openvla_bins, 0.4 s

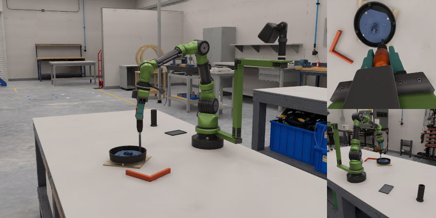R -112 31 1594, -17 98 14, -15 -17 97, 35. Camera 513, 0 -98 -17

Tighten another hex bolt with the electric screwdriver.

128 131 130 128 128 128 0
